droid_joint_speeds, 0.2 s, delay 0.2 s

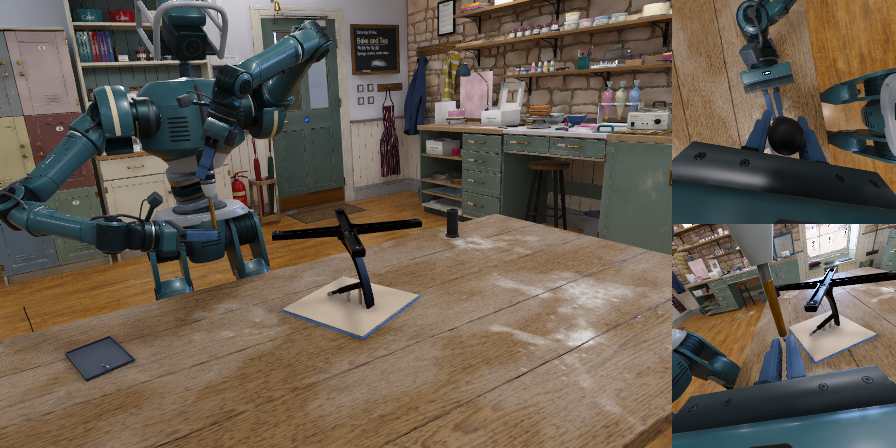R joints 31 50 -52 99 -45 56 -90, 399 -86 215, -7 98 -21, 100 7 0, 8. L joints 124 9 -118 92 -33 53 125, 398 -83 362, -17 -40 -90, -92 38 0, 34. Torso joints 461. Base. Camera 1445 -339 515, -84 47 -27, 50 86 -6

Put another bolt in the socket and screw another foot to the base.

[0.05, 0.14, 0.00, -0.05, -0.04, 0.12, 0.02, 0.90, 0.03, 0.22, 0.00, 0.13, -0.02, 0.10, -0.14, 1.00, 0.000, 0.000, 0.000, 0.00]
